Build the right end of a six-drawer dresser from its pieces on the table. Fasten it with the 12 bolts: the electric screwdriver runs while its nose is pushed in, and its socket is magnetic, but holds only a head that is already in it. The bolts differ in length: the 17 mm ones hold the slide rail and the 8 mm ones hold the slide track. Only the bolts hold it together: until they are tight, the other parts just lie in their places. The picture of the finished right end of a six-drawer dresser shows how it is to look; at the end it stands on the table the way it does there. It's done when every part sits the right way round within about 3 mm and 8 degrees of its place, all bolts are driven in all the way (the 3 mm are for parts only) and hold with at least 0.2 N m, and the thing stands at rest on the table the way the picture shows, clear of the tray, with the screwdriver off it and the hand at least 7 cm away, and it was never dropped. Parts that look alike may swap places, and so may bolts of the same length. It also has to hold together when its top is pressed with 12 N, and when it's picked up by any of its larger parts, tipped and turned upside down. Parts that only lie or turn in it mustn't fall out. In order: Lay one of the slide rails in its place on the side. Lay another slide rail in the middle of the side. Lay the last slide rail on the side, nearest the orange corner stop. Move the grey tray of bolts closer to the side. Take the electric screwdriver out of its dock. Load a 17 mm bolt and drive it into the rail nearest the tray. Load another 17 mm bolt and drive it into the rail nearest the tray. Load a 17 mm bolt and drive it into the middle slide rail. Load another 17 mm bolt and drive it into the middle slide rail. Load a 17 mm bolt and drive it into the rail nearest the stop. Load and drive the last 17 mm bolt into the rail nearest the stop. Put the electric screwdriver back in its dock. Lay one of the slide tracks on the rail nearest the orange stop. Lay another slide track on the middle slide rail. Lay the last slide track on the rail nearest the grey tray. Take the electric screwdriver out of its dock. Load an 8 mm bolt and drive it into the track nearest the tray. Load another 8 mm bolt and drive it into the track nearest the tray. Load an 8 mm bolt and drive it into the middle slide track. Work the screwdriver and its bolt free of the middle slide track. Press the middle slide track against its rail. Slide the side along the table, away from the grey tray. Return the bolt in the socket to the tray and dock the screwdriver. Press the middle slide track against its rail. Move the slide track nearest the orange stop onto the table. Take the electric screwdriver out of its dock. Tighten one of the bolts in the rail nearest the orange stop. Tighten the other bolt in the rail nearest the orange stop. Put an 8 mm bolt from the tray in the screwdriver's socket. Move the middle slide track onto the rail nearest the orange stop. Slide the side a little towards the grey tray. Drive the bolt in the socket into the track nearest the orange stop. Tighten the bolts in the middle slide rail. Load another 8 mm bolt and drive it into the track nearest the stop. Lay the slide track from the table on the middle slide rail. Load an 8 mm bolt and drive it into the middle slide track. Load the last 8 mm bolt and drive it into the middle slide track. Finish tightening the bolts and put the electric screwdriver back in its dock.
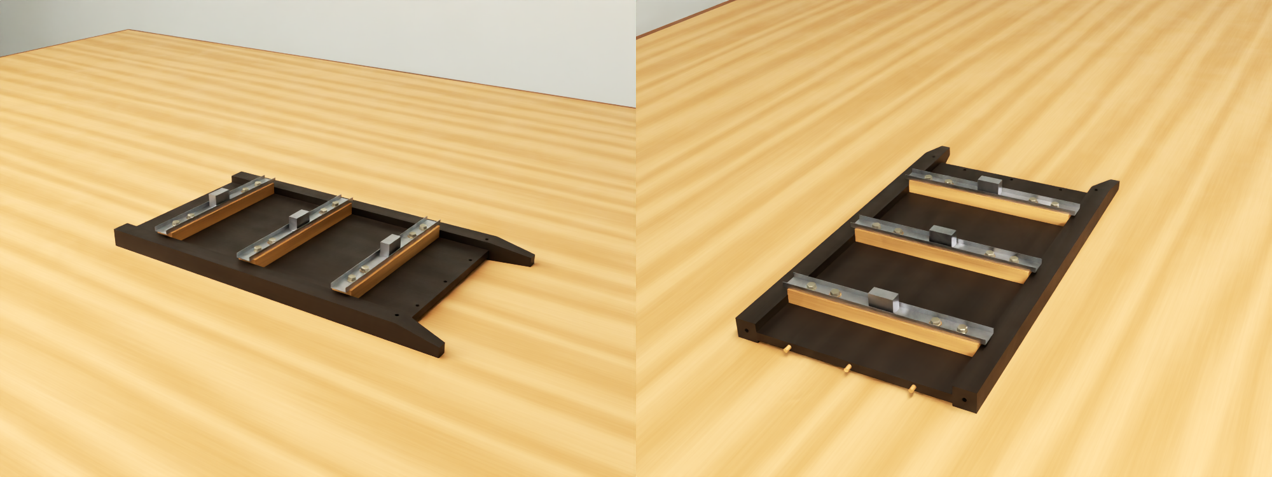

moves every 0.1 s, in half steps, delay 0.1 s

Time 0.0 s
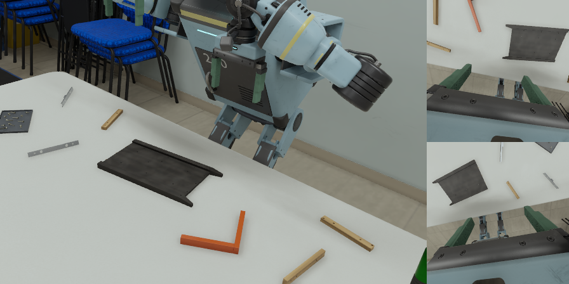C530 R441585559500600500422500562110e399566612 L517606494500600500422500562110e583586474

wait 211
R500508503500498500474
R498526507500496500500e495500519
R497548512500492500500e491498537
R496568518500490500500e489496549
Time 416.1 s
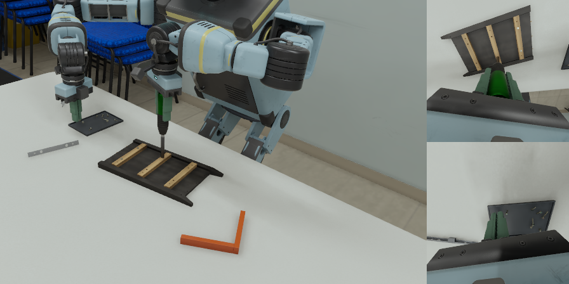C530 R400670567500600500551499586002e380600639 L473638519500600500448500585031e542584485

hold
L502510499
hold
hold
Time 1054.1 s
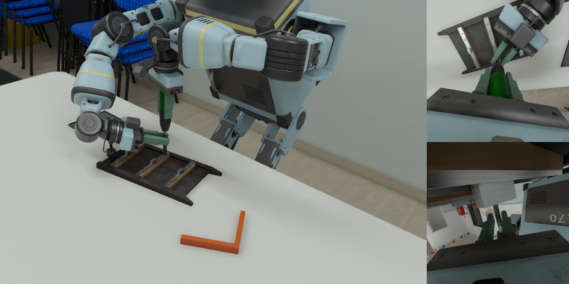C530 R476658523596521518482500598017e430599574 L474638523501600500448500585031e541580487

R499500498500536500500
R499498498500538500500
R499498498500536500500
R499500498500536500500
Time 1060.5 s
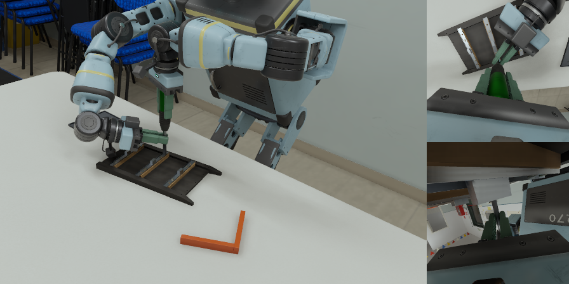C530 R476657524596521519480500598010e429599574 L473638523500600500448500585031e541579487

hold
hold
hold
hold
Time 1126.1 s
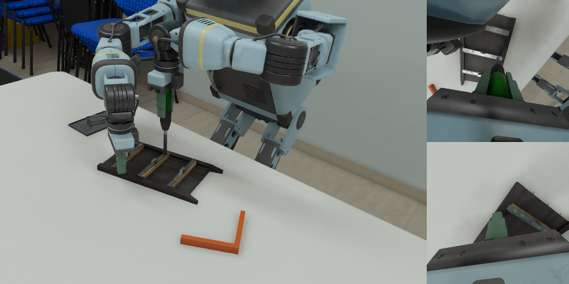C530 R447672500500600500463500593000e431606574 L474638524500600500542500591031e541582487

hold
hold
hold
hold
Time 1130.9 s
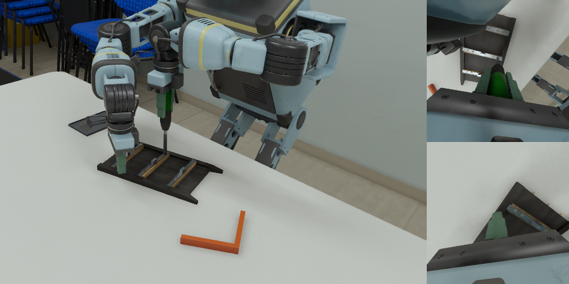C530 R447672500500600500463500593000e431606574 L474638524500600500542500591031e541582487

hold
hold
hold
hold
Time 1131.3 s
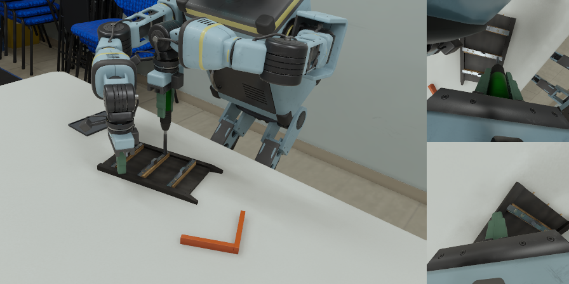C530 R447672500500600500463500593000e431606574 L474638524500600500542500591031e541582487

hold
hold
hold
hold
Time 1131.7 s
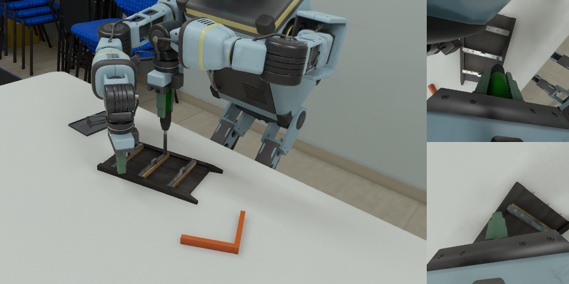C530 R447672500500600500463500593000e431606574 L474638524500600500542500591031e541582487

hold
hold
hold
hold
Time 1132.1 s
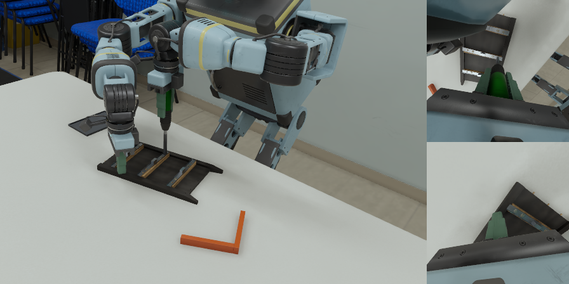C530 R447672500500600500463500593000e431606574 L474638524500600500542500591031e541582487

hold
hold
hold
hold
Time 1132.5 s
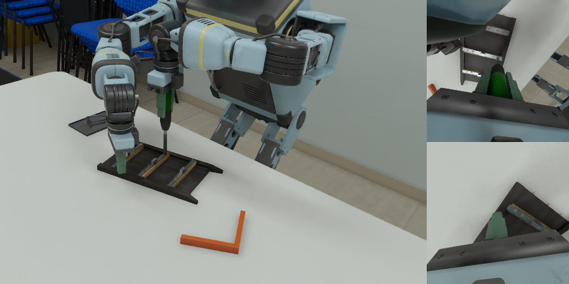C530 R447672500500600500463500593000e431606574 L474638524500600500542500591031e541582487

hold
hold
hold
hold
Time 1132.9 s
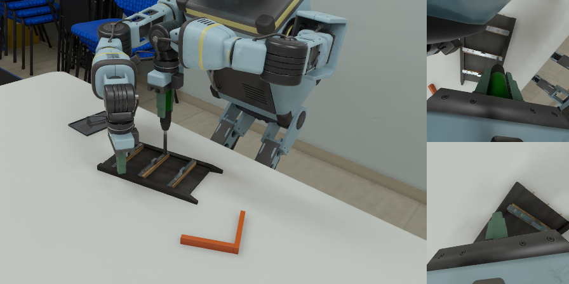C530 R447672500500600500463500593000e431606574 L474638524500600500542500591031e541582487

hold
hold
hold
hold
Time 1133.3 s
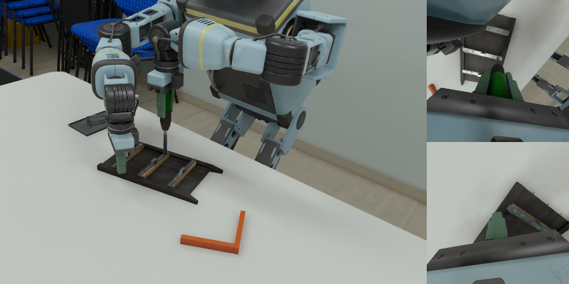C530 R447672500500600500463500593000e431606574 L474638524500600500542500591031e541582487

hold
hold
hold
hold
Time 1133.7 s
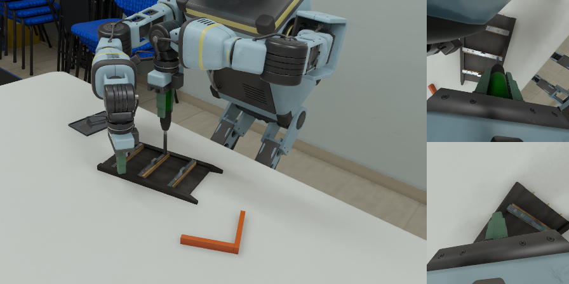C530 R447672500500600500463500593000e431606574 L474638524500600500542500591031e541582487

hold
hold
hold
hold
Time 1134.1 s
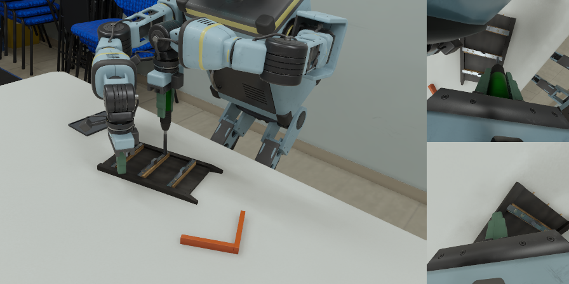C530 R447672500500600500463500593000e431606574 L474638524500600500542500591031e541582487

hold
hold
hold
hold
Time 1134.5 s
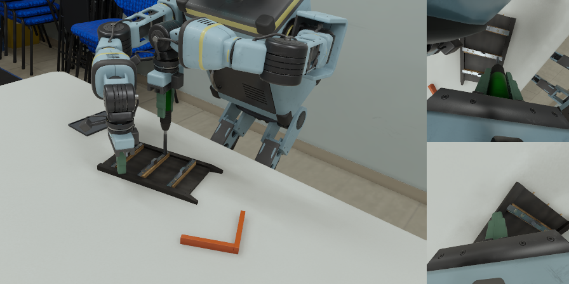C530 R447672500500600500463500593000e431606574 L474638524500600500542500591031e541582487

hold
hold
hold
hold
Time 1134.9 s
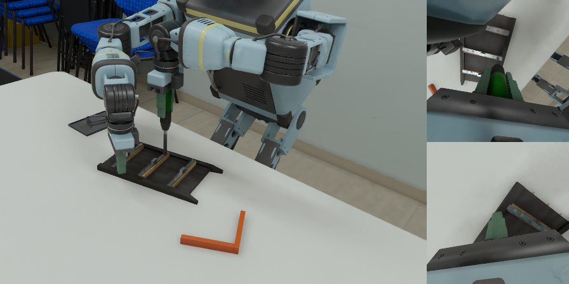C530 R447672500500600500463500593000e431606574 L474638524500600500542500591031e541582487

hold
hold
hold
hold
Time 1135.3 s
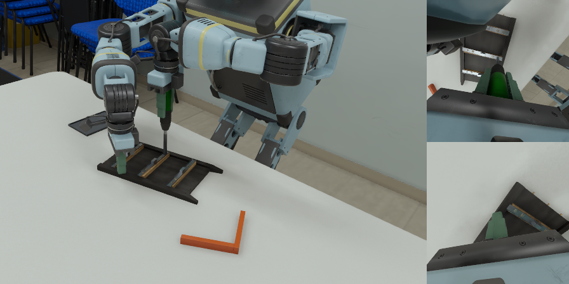C530 R447672500500600500463500593000e431606574 L474638524500600500542500591031e541582487

hold
hold
hold
hold
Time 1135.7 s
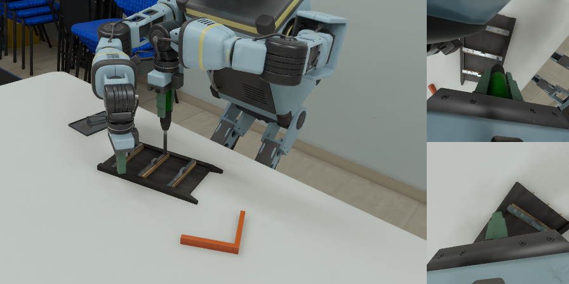C530 R447672500500600500463500593000e431606574 L474638524500600500542500591031e541582487

hold
hold
hold
hold
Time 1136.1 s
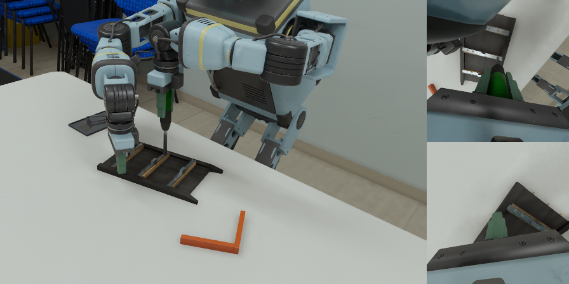C530 R447672500500600500463500593000e431606574 L474638524500600500542500591031e541582487

hold
hold
hold
hold
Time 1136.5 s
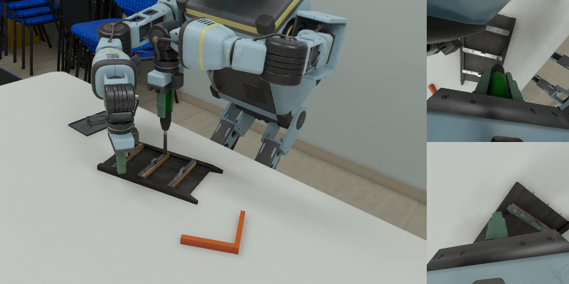C530 R447672500500600500463500593000e431606574 L474638524500600500542500591031e541582487

hold
hold
hold
hold
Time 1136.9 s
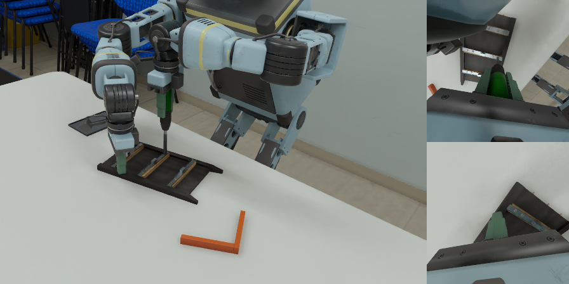C530 R447672500500600500463500593000e431606574 L474638524500600500542500591031e541582487

hold
hold
hold
hold
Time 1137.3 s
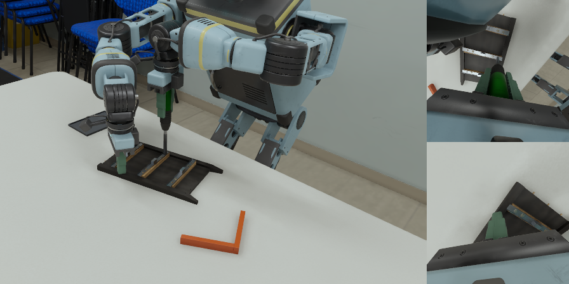C530 R447672500500600500463500593000e431606574 L474638524500600500542500591031e541582487

hold
hold
hold
hold
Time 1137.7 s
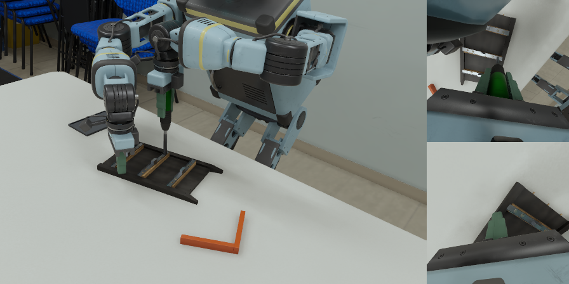C530 R447672500500600500463500593000e431606574 L474638524500600500542500591031e541582487

hold
hold
hold
hold
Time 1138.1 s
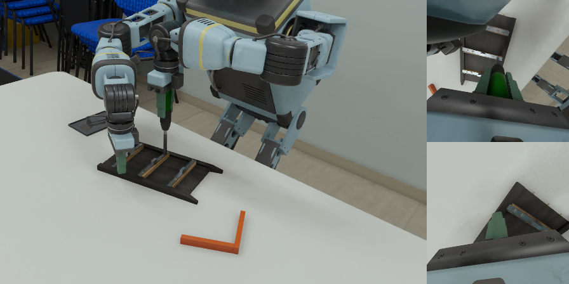C530 R447672500500600500463500593000e431606574 L474638524500600500542500591031e541582487

hold
L497496500498494501500
L497498500500480500500
L497498500501470502500
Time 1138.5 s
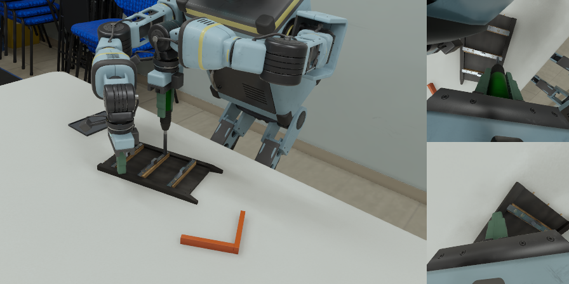C530 R447672500500600500463500593000e431606574 L473638524501600500539500592031e541582487

L497498500501468502500
L497498500501468502500
L499498498501466502500
L499498498501466502500
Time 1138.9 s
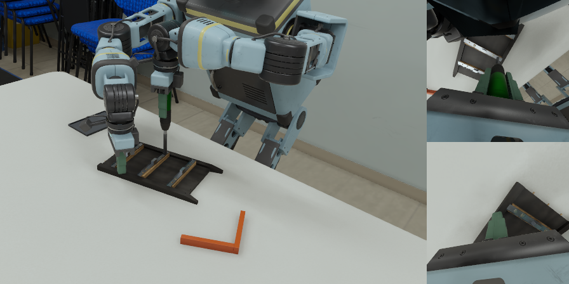C530 R447672500500600500463500593000e431606574 L473638524501600500516500599031e541582487

L499498498501466502500
L500498500501468502500e503490500
L502498499501468502500
L499498498501466502500
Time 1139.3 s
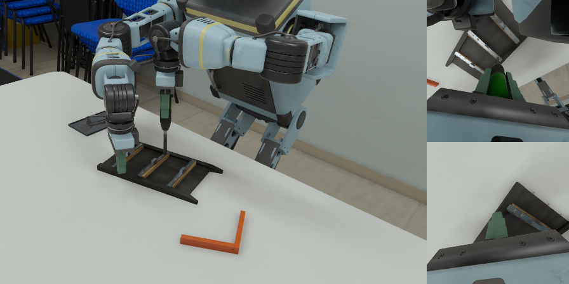C530 R447672500500600500463500593000e431606574 L474638524500600500491500600031e541581487

L499498498501466502500
L499498498501468502500
L499500498501468502500
L499500498501466502500
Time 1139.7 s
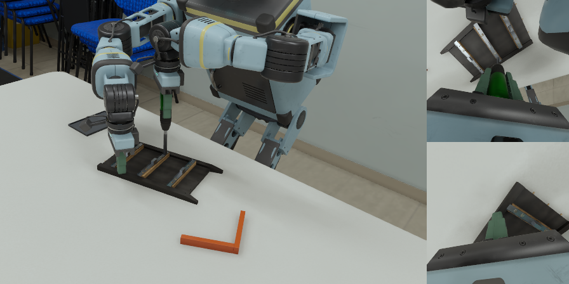C530 R447672500500600500463500593000e431606574 L474638524500600500467500595031e541580487

L499500498501466502500e501492502
L499500498501474502500
hold
L499500498
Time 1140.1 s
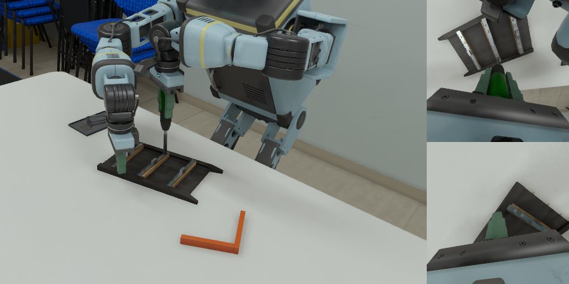C530 R447672500500600500463500593000e431606574 L474638524500600500449500586031e541579487

hold
hold
hold
hold
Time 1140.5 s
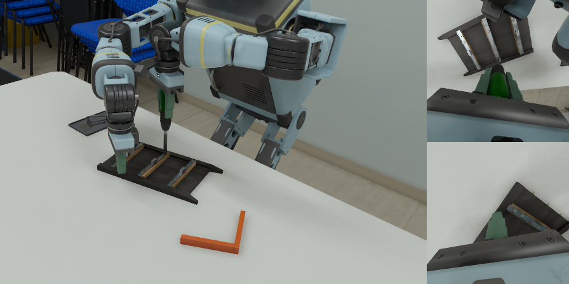C530 R447672500500600500463500593000e431606574 L474638524500600500448500586031e542579487

hold
hold
hold
hold
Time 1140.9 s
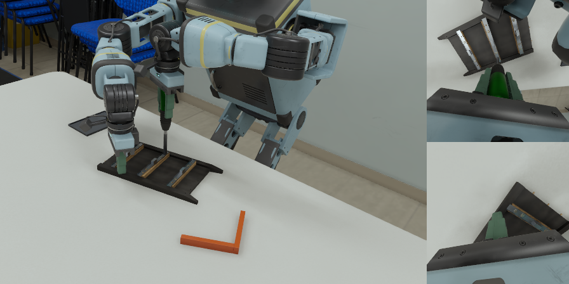C530 R447672500500600500463500593000e431606574 L474638524500600500448500586031e542579487

hold
hold
hold
hold
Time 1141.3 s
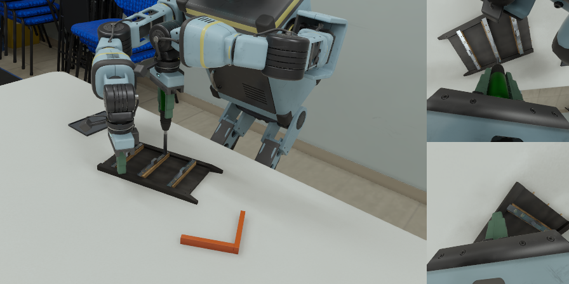C530 R447672500500600500463500593000e431606574 L474638524500600500448500586031e542579487

hold
hold
hold
hold
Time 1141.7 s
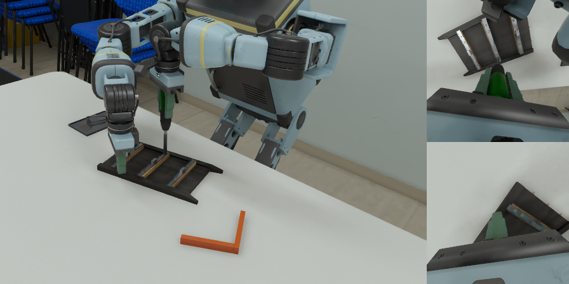C530 R447672500500600500463500593000e431606574 L474638524500600500449500586031e542579487

hold
hold
R496524501
R496522501
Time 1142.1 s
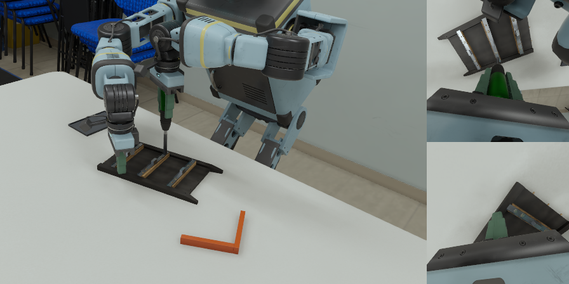C530 R447672500500600500463500593000e431606574 L474638524500600500449500586031e542579487

R496518501
R496514501
R496510501
R496506501 L499500498501498502500
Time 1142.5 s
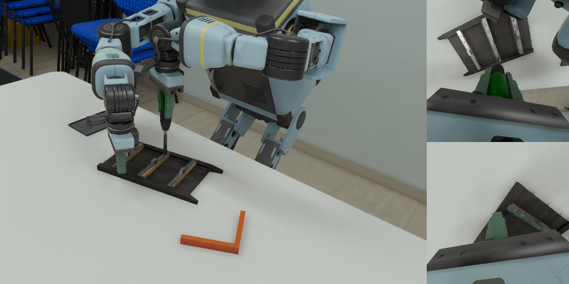C530 R447672500500600500463500593000e431606574 L474638524500600500449500586031e542579487

R496502501
R497498500 L500500500
R497492500
R500486500
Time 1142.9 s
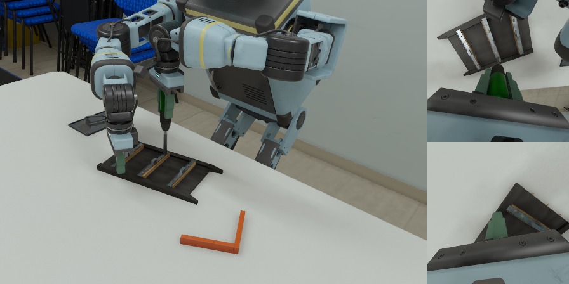C530 R447671500500600501463499593000e431606574 L474638523500600501448500585031e542579487

R498488501
hold
R500500500
hold
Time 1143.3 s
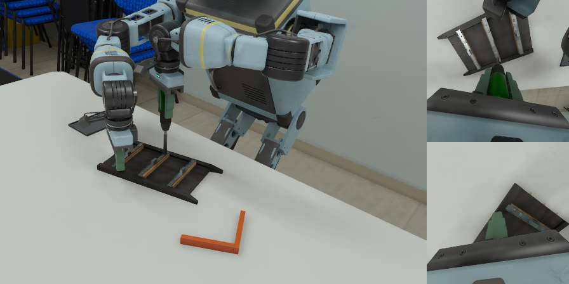C530 R447669500500600501463500593000e430605574 L474638523500600501448500585031e542579487

hold
hold
hold
hold
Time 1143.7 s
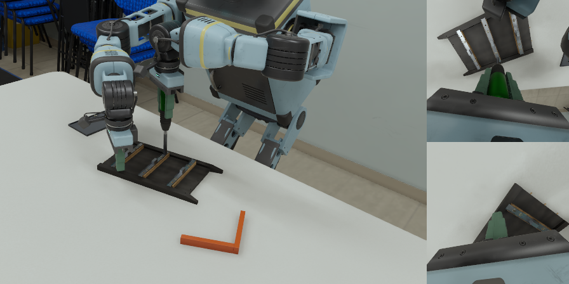C530 R447669500500600501463500593000e430605574 L474638523500600501448500585031e542579487

hold
hold
hold
hold
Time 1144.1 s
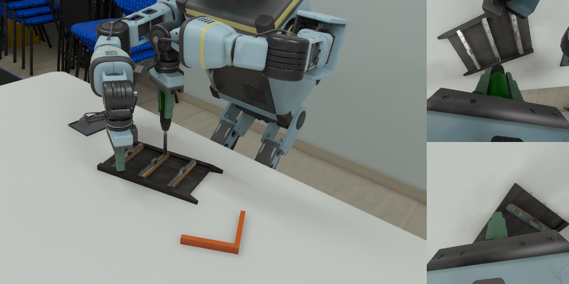C530 R447669500500600501463500593000e430605574 L474638523500600501448500585031e542579487

hold
hold
hold
hold
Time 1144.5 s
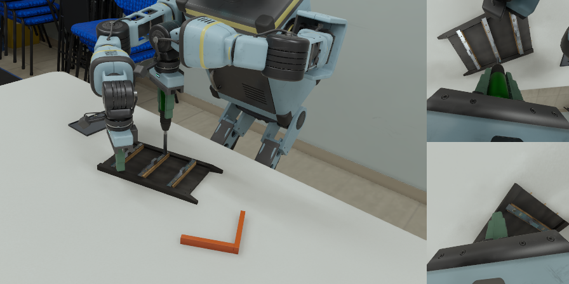C530 R447669500500600501463500593000e430605574 L474638523500600501448500585031e542579487

hold
hold
hold
hold
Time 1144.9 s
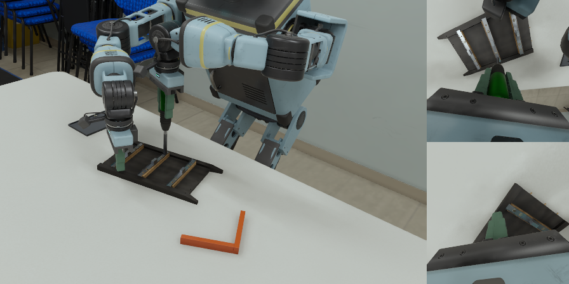C530 R447669500500600501463500593000e430605574 L474638523500600501448500585031e542579487

hold
hold
hold
hold
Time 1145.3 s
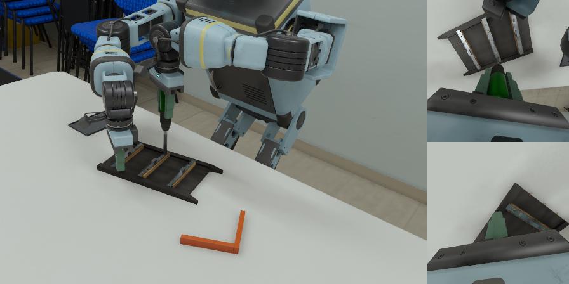C530 R447669500500600501463500593000e430605574 L474638523500600501448500585031e542579487

hold
hold
hold
hold
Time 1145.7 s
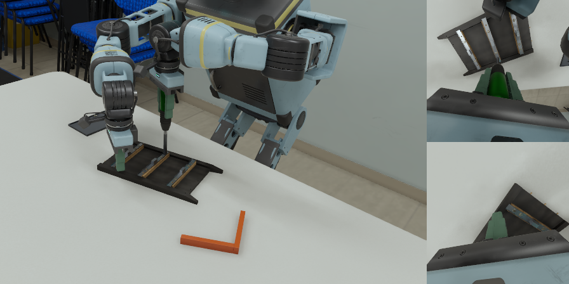C530 R447669500500600501463500593000e430605574 L474638523500600501448500585031e542579487

hold
hold
hold
hold
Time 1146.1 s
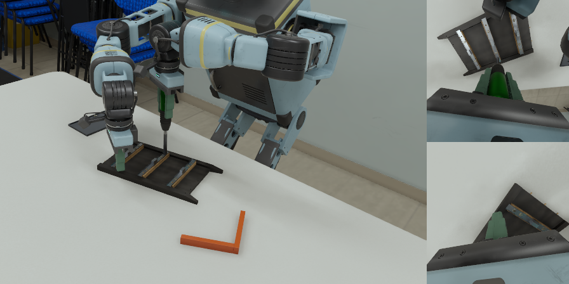C530 R447669500500600501463500593000e430605574 L474638523500600501448500585031e542579487

hold
hold
hold
hold
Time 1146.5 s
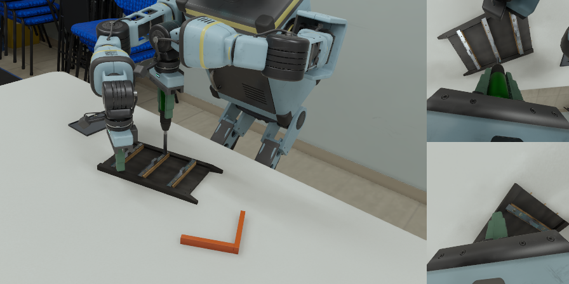C530 R447669500500600501463500593000e430605574 L474638523500600501448500585031e542579487

hold
hold
hold
hold
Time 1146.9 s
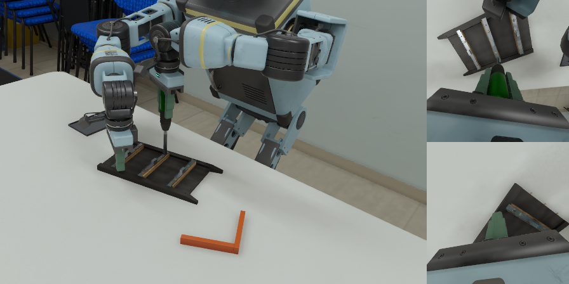C530 R447669500500600501463500593000e430605574 L474638523500600501448500585031e542579487

hold
hold
hold
hold
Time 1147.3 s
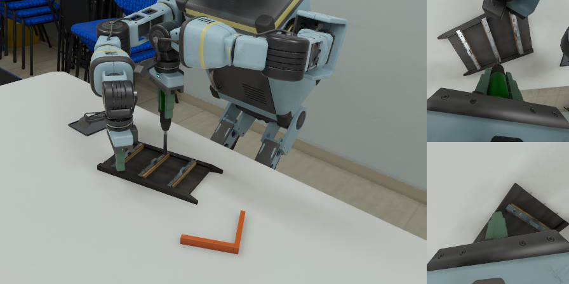C530 R447669500500600501463500593000e430605574 L474638523500600501448500585031e542579487

hold
hold
hold
hold
